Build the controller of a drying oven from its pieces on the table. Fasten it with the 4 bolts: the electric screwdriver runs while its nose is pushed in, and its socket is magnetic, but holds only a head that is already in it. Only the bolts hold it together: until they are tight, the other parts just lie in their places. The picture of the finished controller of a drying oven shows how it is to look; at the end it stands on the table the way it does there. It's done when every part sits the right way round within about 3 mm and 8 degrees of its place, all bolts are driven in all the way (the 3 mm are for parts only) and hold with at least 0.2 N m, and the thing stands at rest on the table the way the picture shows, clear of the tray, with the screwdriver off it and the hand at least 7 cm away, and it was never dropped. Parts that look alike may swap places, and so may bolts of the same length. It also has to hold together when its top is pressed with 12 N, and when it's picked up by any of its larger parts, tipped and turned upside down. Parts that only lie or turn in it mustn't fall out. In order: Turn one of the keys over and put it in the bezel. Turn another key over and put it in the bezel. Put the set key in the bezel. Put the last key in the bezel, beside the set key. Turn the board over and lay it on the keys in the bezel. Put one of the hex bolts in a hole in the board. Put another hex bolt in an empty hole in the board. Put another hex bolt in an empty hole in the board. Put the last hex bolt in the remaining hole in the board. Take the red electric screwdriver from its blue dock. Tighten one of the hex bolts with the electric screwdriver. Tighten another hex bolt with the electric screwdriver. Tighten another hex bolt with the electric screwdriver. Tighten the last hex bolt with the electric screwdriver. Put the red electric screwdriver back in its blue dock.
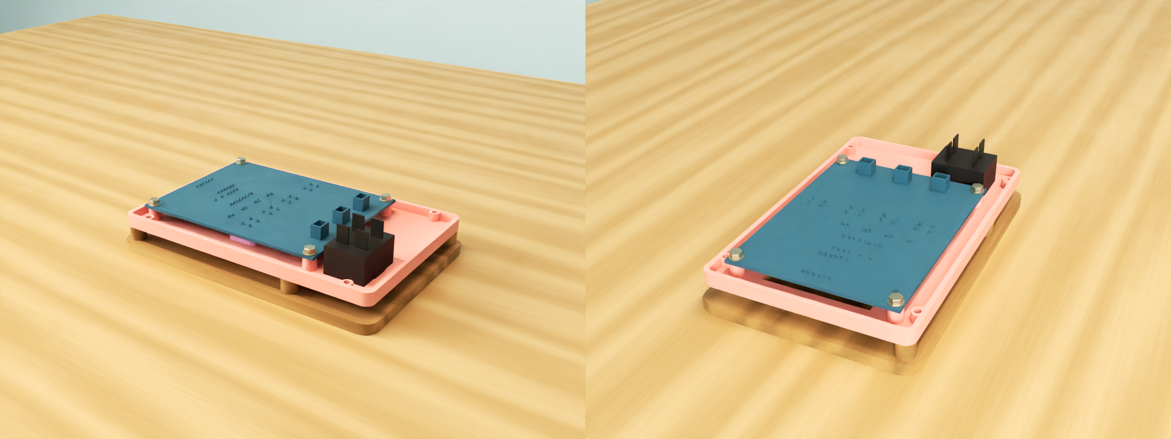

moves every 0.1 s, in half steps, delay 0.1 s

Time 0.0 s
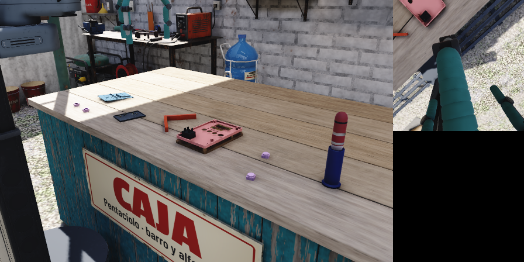C523 R463533477500600500575500433128e419430503

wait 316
R500504500
R500512500e500512500
R500526500e499528501
R500538500e499540501
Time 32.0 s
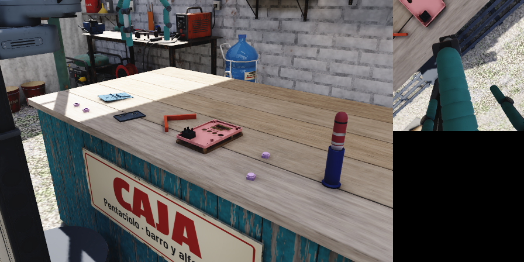C523 R463535477500600500575500433128e419431503

R500546500e499548501
R500554500e499556501
R500562500e497564500
R501566501e494574500
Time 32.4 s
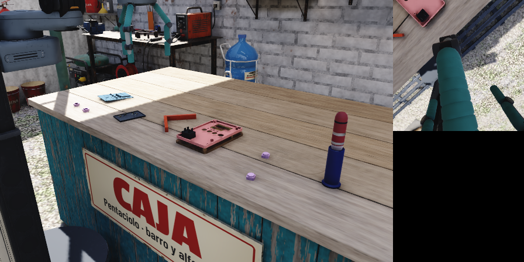C523 R463547477500600500575500433128e419441503

R500568500e490582501
R500568500e484590501
R500564500e479594501
R500558500e473596501
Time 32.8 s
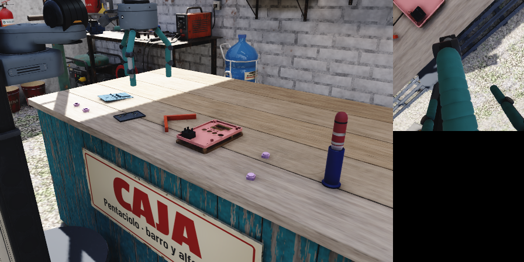C523 R463562477500600500575500433128e422452503

R500552500e469594500
R503542500e466588497
R503530500e465576496
R500518500e466562497
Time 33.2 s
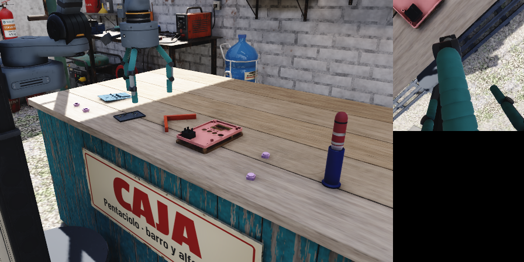C523 R463572477500600500575500433128e423463503

Re472546497
Re480532500
hold
hold
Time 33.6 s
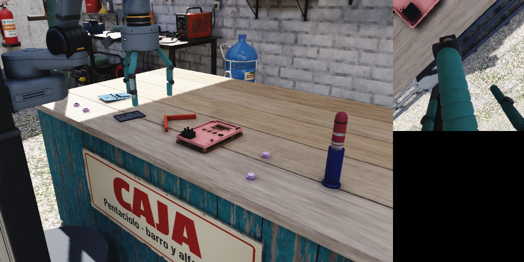C523 R463574477500600499575499433128e419470503

hold
hold
hold
hold
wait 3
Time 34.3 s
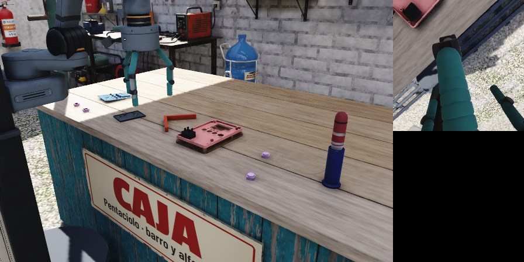C523 R463574477500600500575500433128e419471503

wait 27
B500499500
B500495500
B500488500
B500480500
B500471500
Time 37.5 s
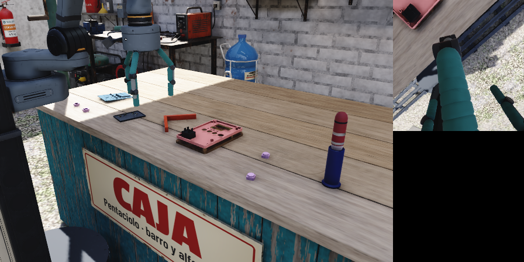C523 R464573476500600500575500433128e420471502

B500464500
B499458500
B499452500
B500447500
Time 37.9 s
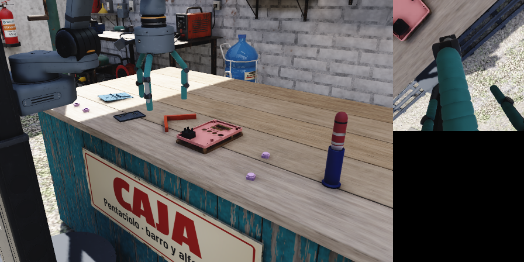C523 R476574465500600500575500433128e431471491

B500441499
B500438499
B499434500
B499431500
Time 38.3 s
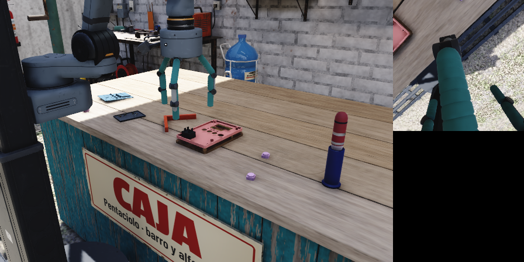C523 R494574448500600500574500433128e450471475

B500430500
B500429500
B500430500
B500431499
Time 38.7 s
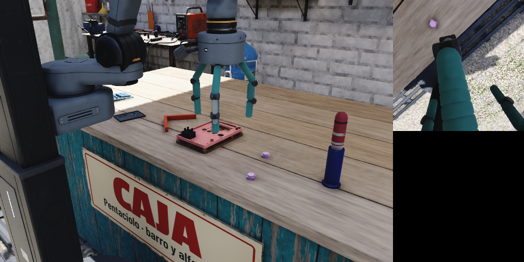C523 R514574430500600500574500433128e473471454

B499433499
B499436500
B500438500
B500443500
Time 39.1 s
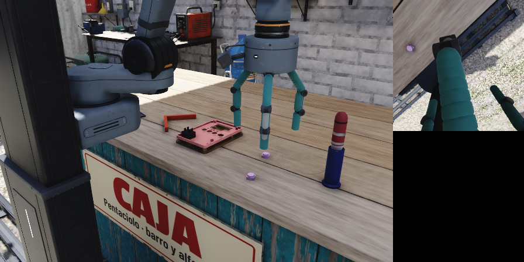C523 R536574410500600500574500433128e495471434

R500500500 B500449500
B500454500
B500460500
B500467500
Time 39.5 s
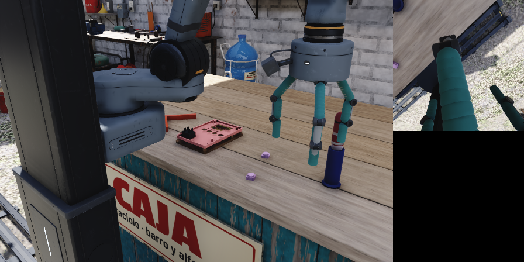C523 R556574392500600500574500433128e512471418

B500475500
B500483500
B500490500
hold
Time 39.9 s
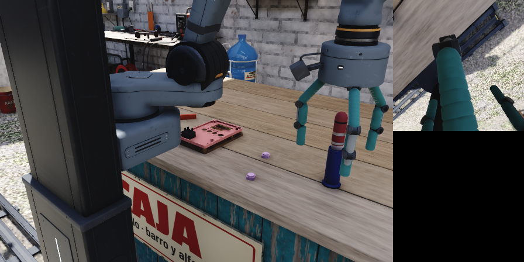C523 R565574384500600500574500433128e521471410

hold
hold
hold
hold
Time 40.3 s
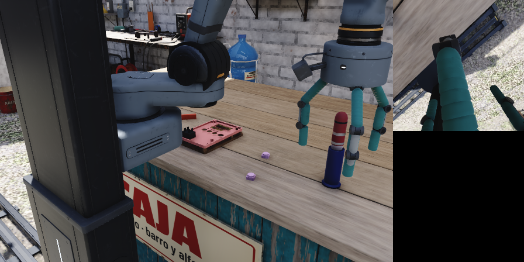C523 R565574384500600500574500433128e521471410

hold
hold
hold
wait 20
R499502504500500500460
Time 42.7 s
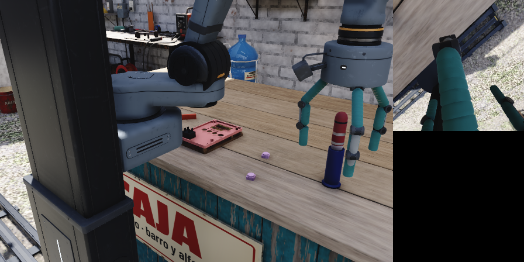C523 R566574384500600500574500433128e521471410

R496506513500498500460
R489512525500496500460
R482518541500494500460
R474526554500492500460
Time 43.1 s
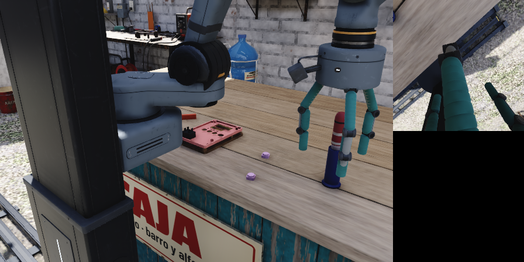C523 R564575386500600500575500434109e521470412

R469532565500490500460
R466536573500490500460
R464538578500490500461
R464538578500490500500
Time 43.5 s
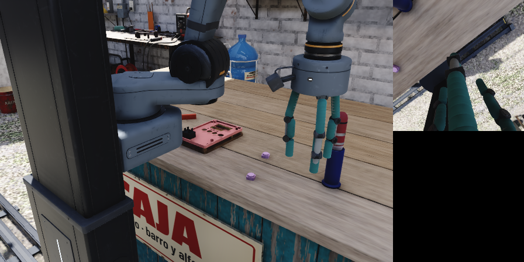C523 R557583402500600500580499440068e518469419

R467538578501490501500
R472536573501490501500e507502541
R474534565500490500500e511506554
R474532559500492500500e508510557
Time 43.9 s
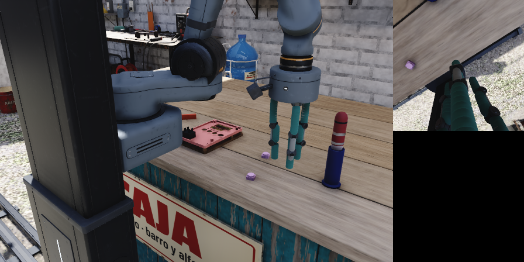C523 R551591419500600500585500447042e517469428

R469534562500492500500
R465536566500490500500
R462538572500488500500
R463536576499488501500
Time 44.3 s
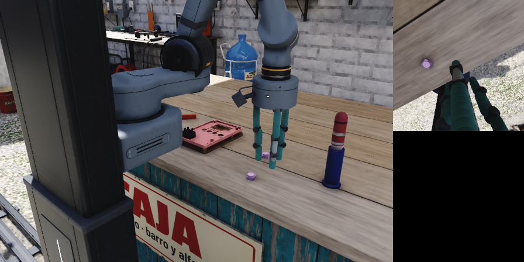C523 R545598431500600500588500452042e519472440

R466536573499490501500e493524555
R472536565500490500500e494528548
R476536552500492500500e500528537
R483536537500494500500
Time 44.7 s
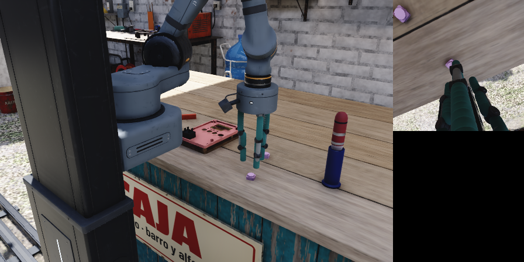C523 R537608448500600500592500460042e518477451

R490532521e507526513
R496522507
R497512503
hold
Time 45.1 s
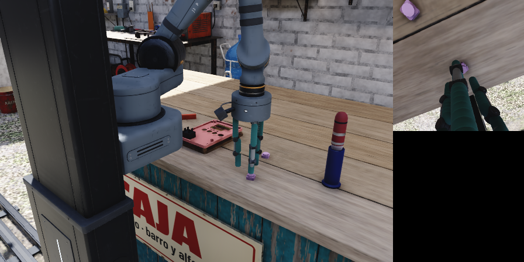C523 R535614452500600500592500462042e520482455

hold
hold
hold
hold
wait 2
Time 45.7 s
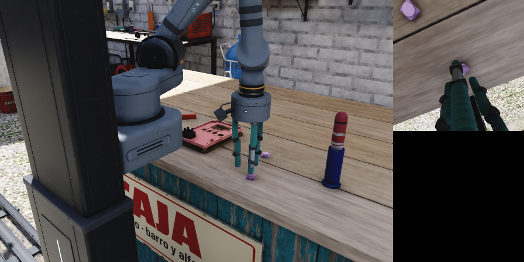C523 R535614452500600500592500462042e520483454

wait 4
R499504499
R499508499
R496514499e501512499
R496520499
R496522499
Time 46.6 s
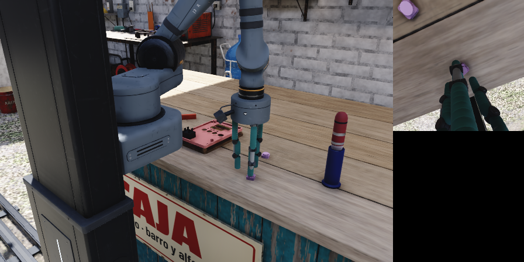C523 R534616452500600500592500462042e521484454

R500522500e507520499
R501518499
R500512500
Re497506500
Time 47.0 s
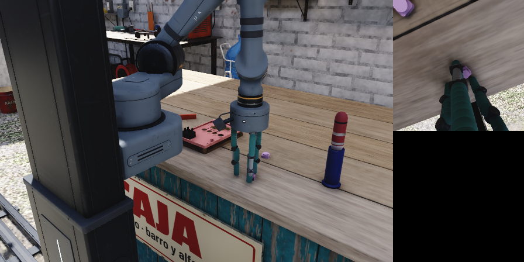C523 R534621452500600500592500462042e523489454

hold
R500502500
R500502500500500500478
hold
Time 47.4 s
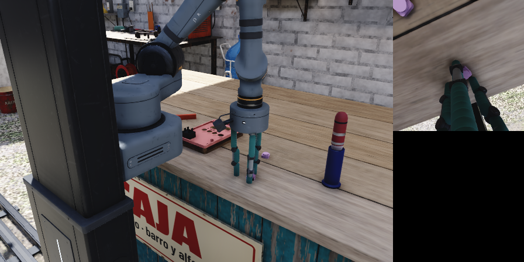C523 R534621452500600500592500462042e523489454

hold
hold
hold
hold
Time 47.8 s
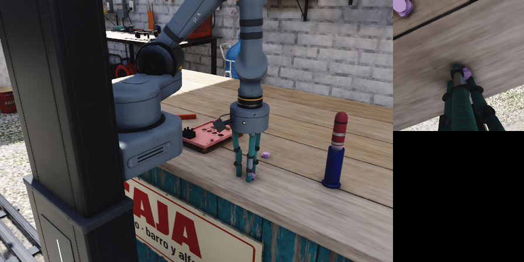C523 R534621451500600500592500462028e523489454

hold
hold
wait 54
R500496500
R497490500501500501500
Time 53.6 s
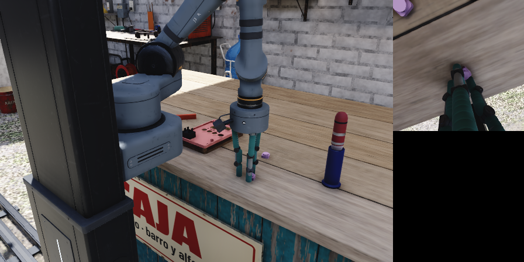C523 R534621451500600500592500462027e523489454

R499486499506502508500
R503482497511506514500e496496482
R506484497521510524500
R507488496528512534500
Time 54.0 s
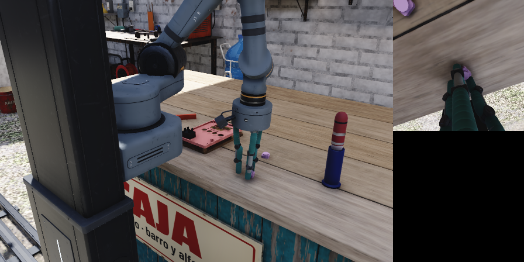C523 R534618451495600504591506460027e522488452

R510490496531512540500
R508494497532514541500
R506496497534514542500
R504496499532514544500
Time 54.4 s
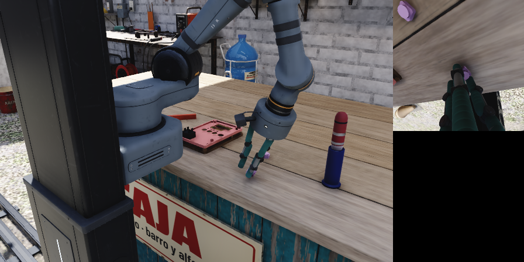C523 R535616451469591526581540457027e536494439

R504496496530512544500
R504498496528512545500
R503498497527512547500
R503498497527510547500
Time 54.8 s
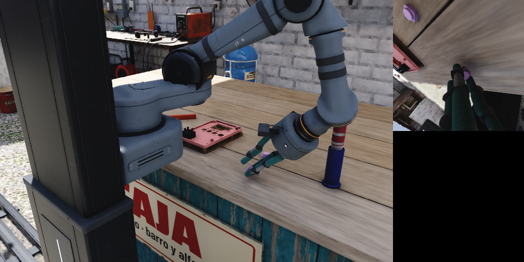C523 R536615450445568548558573463027e555510423

R503502497523508540500
R503506500518506533500
R501510501511504520500
R499514501506502511500
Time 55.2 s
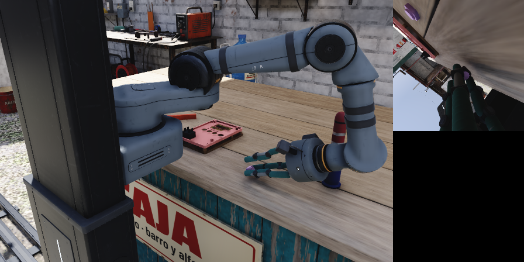C523 R537615449431539561530592475027e567532413

R500512500
R501510499500500500515
R501506499499500499512
hold
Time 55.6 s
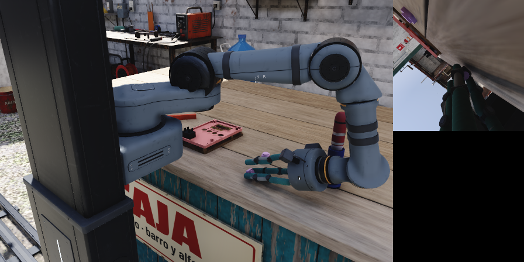C523 R537618449430534562525594478028e568538411

hold
hold
hold
hold
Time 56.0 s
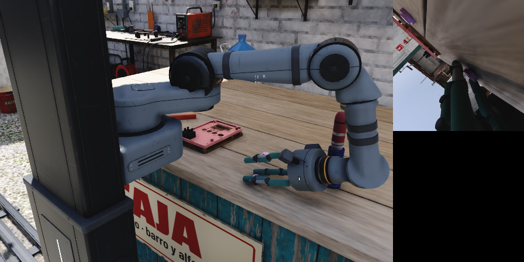C523 R537618449430534562526594477042e568538411

hold
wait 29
R500498500500500500503
R500492500
R499484496499500499500
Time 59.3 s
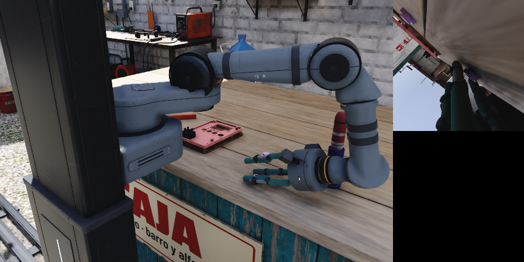C523 R537618449430535562526594477042e568537411

R492480489496500496500
R483478480492500489500
R476478467484500482500
R473480459479500476500
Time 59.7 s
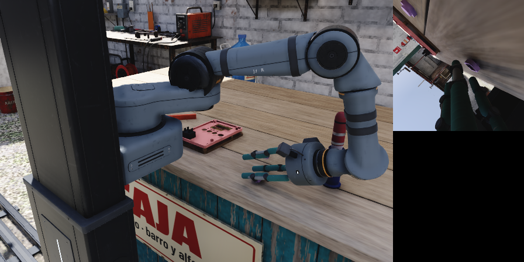C523 R535614447432540561530592474042e565530410

R475484463475500472500
R480486475470498470500
R490488487469498469500
R501488496470498467500
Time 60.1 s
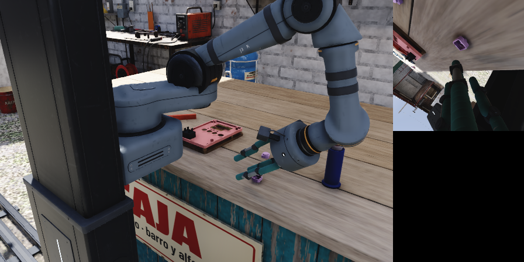C523 R530610440443564552547577457042e552508412

R514486509470498467500
R523488523470498470500
R527494533473500473500
R530502535479500476500
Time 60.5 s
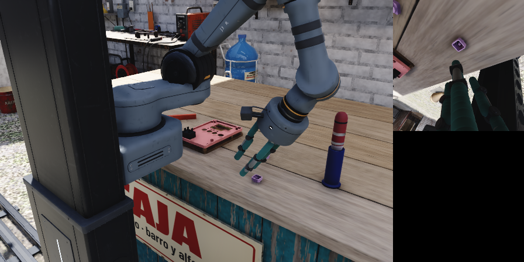C523 R532607441462586534564552443042e536492428

R525512528486498483500
R518518521490500490500
R511520511
R504516504
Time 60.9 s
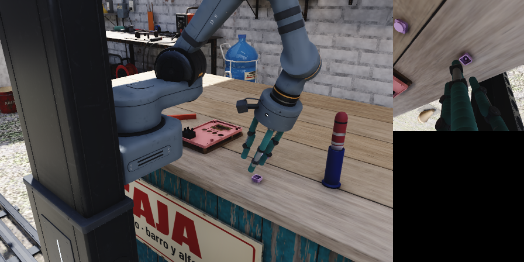C523 R538610448474594523570535438042e531488440

R501510499
hold
hold
hold
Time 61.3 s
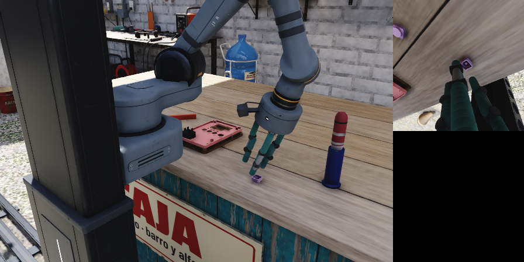C523 R538612448474594523570535437042e532490440

hold
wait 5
R500504500
R501510499
R503516497
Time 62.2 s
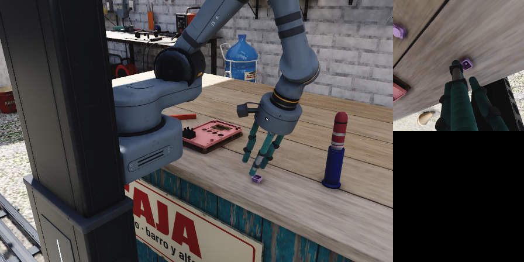C523 R538613448474594523570534437042e532490440

R503520497500502500500
R503522500
R501520501
R500514500
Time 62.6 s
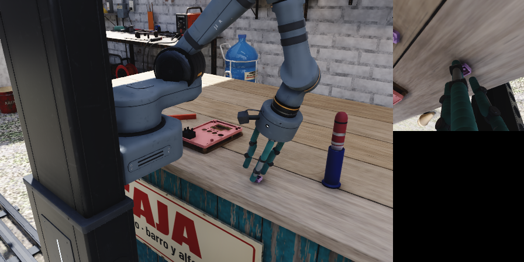C523 R539617448474594523569535437042e535493438

hold
R500502500
R500502500499500499478
hold
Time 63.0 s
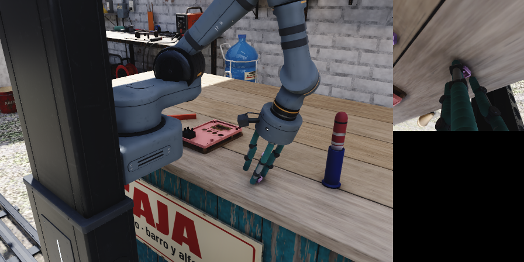C523 R539618448474594523569534437042e537494438

hold
hold
hold
hold
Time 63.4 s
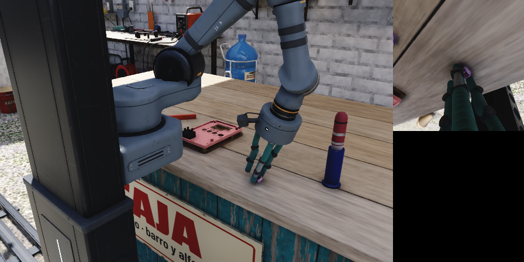C523 R539618448475594523569534436028e536494438

hold
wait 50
R500494500
R500486503
R496478510
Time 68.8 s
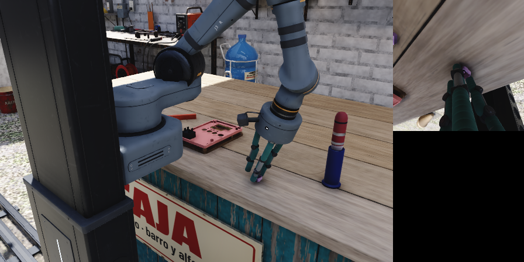C523 R539618448475594523569534437028e536494438

R489470523
R483472542
R474478562501500501500
R469482576
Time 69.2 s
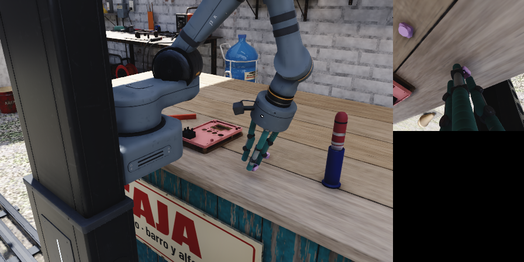C523 R536612454475594522570533436028e531489443

R466484582
R464484583
R466486585
R466490585
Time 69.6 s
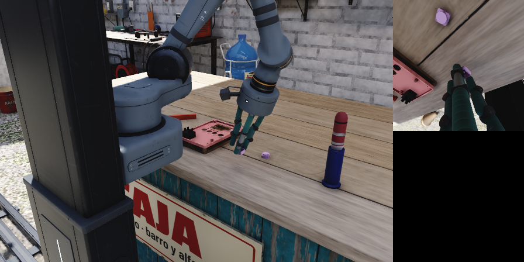C523 R529608473475594522570534436028e522486456

R467492586
R469492588
R469488588
R469490588
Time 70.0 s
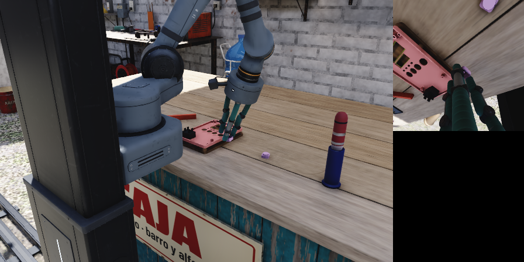C523 R522606492474594522569534436028e514485468

R469494585
R469494582
R467494581
R469500576
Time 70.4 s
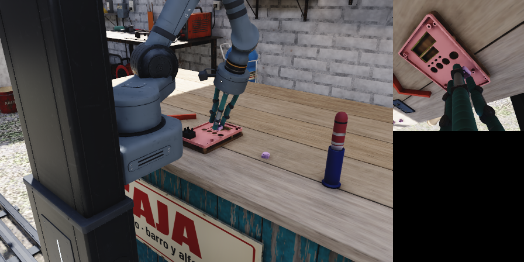C523 R515605510475594522570534436028e506485479

R472506568
R482516547
R489524525
R494524511
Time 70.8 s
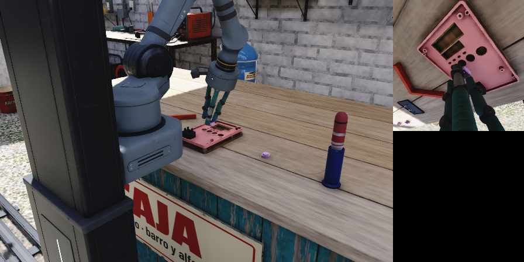C523 R509607523474594522569534437028e502487488

R499518504
R500510500500502500500
hold
hold
